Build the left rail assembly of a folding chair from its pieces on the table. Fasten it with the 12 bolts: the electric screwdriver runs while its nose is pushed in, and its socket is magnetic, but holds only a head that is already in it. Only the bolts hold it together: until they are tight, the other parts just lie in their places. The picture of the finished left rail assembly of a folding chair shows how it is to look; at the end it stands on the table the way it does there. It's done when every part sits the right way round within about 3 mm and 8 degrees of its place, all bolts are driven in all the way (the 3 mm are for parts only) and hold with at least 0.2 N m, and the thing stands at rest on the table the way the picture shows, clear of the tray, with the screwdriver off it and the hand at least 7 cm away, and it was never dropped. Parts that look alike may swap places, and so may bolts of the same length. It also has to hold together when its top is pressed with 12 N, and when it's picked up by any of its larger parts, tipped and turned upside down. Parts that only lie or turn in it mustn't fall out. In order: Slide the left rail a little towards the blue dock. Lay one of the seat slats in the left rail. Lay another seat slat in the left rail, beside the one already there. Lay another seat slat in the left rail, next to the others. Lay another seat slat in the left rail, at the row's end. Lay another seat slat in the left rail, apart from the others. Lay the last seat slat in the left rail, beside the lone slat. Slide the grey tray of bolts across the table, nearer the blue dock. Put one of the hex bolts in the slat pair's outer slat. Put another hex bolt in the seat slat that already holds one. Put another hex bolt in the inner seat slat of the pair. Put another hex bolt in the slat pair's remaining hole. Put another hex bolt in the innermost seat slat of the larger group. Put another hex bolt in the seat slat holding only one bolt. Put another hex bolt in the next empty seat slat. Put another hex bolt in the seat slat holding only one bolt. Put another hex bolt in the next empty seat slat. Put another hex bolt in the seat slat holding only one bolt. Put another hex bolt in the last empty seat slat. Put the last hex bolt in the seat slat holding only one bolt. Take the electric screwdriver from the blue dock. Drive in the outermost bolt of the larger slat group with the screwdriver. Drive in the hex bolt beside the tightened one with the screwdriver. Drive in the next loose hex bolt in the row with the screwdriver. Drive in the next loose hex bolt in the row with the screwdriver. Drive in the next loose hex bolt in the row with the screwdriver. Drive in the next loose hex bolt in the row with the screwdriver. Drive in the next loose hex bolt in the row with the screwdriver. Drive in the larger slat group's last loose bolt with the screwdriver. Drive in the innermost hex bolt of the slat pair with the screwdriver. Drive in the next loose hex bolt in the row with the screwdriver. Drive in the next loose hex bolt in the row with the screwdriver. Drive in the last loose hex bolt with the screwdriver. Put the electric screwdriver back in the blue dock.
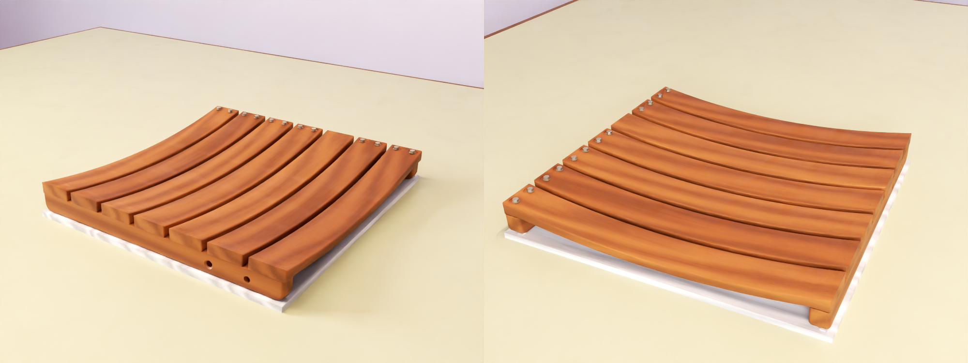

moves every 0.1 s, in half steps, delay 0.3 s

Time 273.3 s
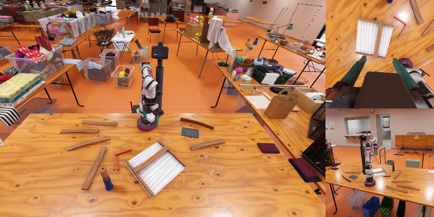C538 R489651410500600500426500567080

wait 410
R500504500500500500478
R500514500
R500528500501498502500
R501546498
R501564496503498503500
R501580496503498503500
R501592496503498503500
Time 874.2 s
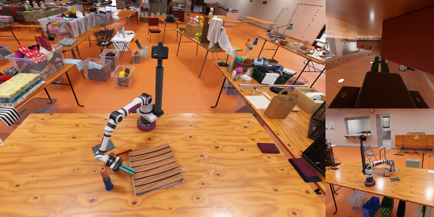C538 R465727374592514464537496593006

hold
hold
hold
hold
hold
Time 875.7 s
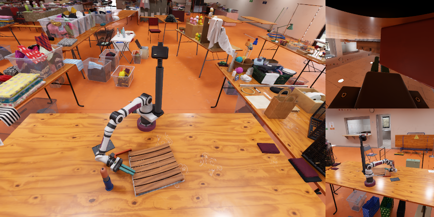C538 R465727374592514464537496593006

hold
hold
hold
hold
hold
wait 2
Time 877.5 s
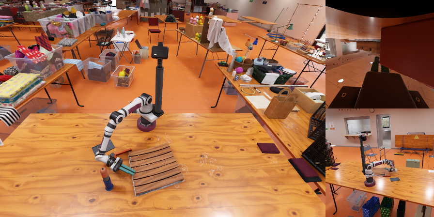C538 R465727374592514464537496593006

hold
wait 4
R500502500496500499500
R500504500494500498500
hold
R500502500498500499514
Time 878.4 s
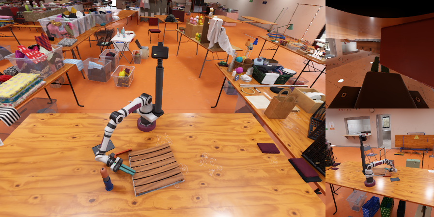C538 R465727374592513464537496593006

R500500500500500500510
hold
hold
hold
R498500501
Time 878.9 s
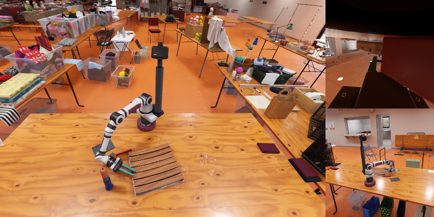C538 R465728374592512464537498593016

R495496503
R490488505
R484482510497498503500
R478480516493496510500
R474482523486494519500
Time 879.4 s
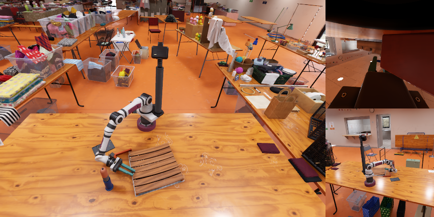C538 R464727375592512464537498593016

R469488532478488531500
R466496538471482541500
R460504542466476550500
R459510546465472554500
R459512546465468554500
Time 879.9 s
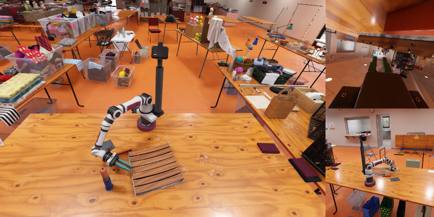C538 R458723381591524467530516594016

R457512545465464552500
R457512545466460550500
R456512547466458550500
R456512549468454549500
R456510549473452548500
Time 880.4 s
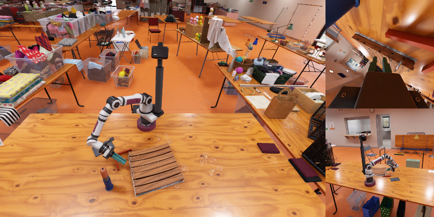C538 R447726393580555476490551585016

R456510549474448544500
R456510549476446543500
R456510549479444542500
R456508549479442540500
R454508549482440538500
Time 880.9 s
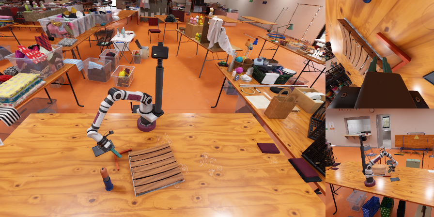C538 R435729406560579487437556554016

R452508548484440537500
R452506548487438536500
R454504549489436534500
R452506548491434531500
R452508548493434529500
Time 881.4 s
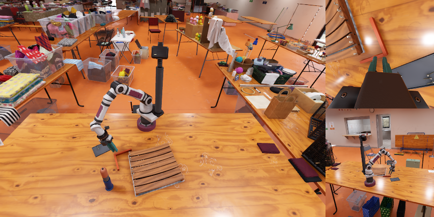C538 R423731418534594495406534503016

R452508546496436528500
R457508543496440526500
R464512535498450520500
R473514525500464515500
R485514514501478509500
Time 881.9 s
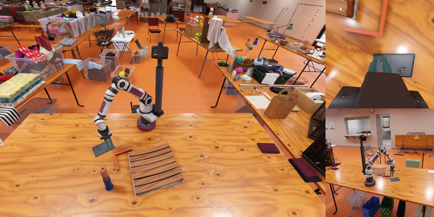C538 R411733431510599500415508447016

R492512506501490504500
R497508503
hold
R500500500
hold
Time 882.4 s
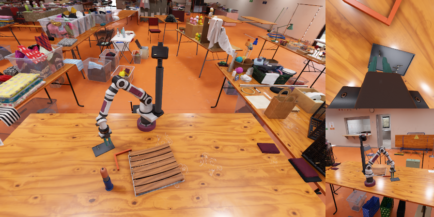C538 R406736435501600500430501429016

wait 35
R500502500499500502494
R500508500
R500514500500498500500
R499520502
R499524502
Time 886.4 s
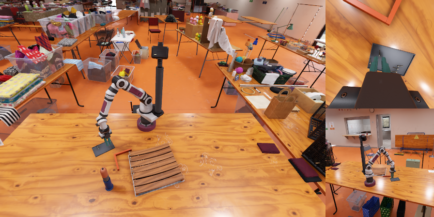C538 R406736436500600500430500429010

R500520500
R500510500
R500504500
hold
hold
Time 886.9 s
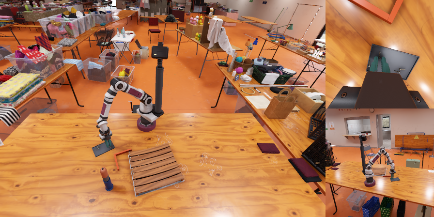C538 R406741436501600500430501428010

R500502500500500500490
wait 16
R500498500
R500494500
R502484499500502500500
R506476495501508498500
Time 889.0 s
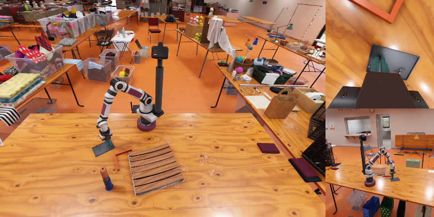C538 R406741436500600500430500428006

R512470487502516494500
R522468477502528488500
R533474468501540484500
R539484460502552480500
R543492455503560476500
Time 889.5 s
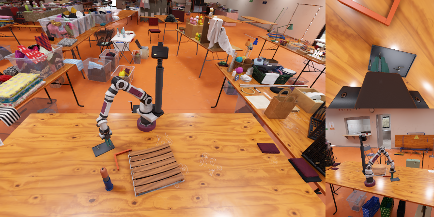C538 R408736434503600501424503434006

R546494451506564475500
R547494449506562473500
R549494450509562471500
R548494452510562467500
R549494450512560466500
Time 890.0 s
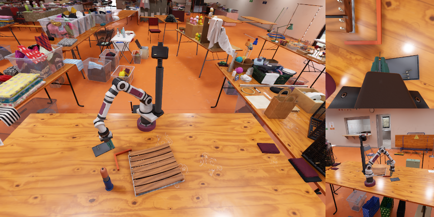C538 R418732424520598499405519474006

R547494449514558467500
R545492449515556465500
R544490451518556462500
R544492451521554460500
R544492451523552459500
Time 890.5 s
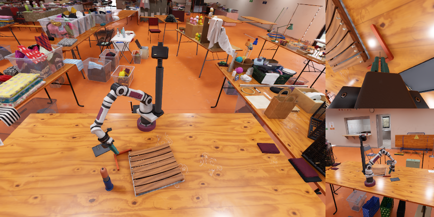C538 R430730411543590493415543529006

R547490449524550457500
R547490449526548458500
R544490451528544456500
R542488450531542453500
R542488450532540451500
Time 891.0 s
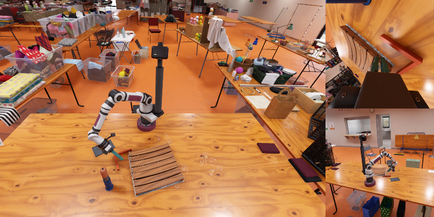C538 R442728398567573484457555571006

R543488448532538451500
R545488449534534450500
R545488449535530448500
R543490448535526448500
R538494451534522452500
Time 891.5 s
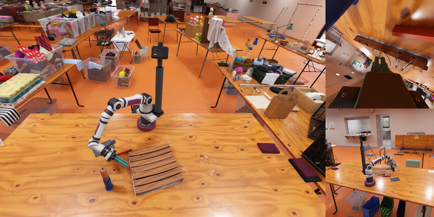C538 R454724385584548474507538592006

R531502459527518458500
R521510471520512469500
R514516483513508479500
R509516492507504490500
R503512497
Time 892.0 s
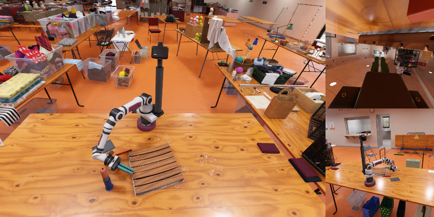C538 R464722372592518466534499594006

R501510498
R500506500500502500500
hold
hold
hold
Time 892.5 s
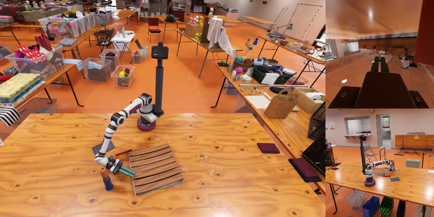C538 R466726370593511464537489592006

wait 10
R498500499498500501500
hold
hold
R500502500
R500504500
